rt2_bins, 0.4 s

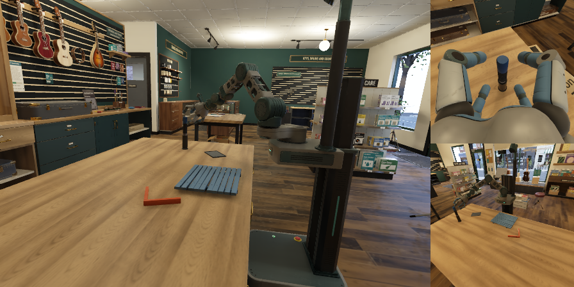R 696 -319 239, 78 -38 -50, -63 -48 -61, 90, tips 0 -55 157, 54 0 158, 0 54 158, -54 0 158. Base. Camera 289 1224 398, 14 -97 -21, -99 -15 4

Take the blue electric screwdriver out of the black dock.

0 146 119 89 128 128 128 112 128 128 128 128 128 128 128 128 128 128 128 128 128 128 128
